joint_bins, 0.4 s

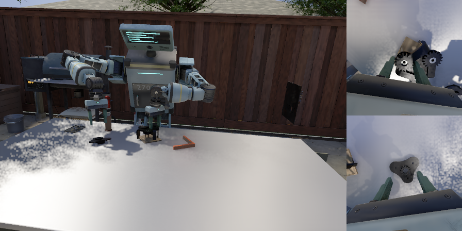R joints 137 46 -123 104 -85 59 20, 537 -241 120, 15 11 -98, 56 -83 0, 66. L joints 102 25 -85 107 76 -92 126, 444 63 79, 0 -1 -100, 70 -71 1, 49. Torso joints 393. Base. Camera 1736 172 522, -96 0 -28, -2 100 5

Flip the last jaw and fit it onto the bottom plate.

128 128 128 128 128 128 128 153 126 128 126 127 125 130 127 91 128 128 128 128
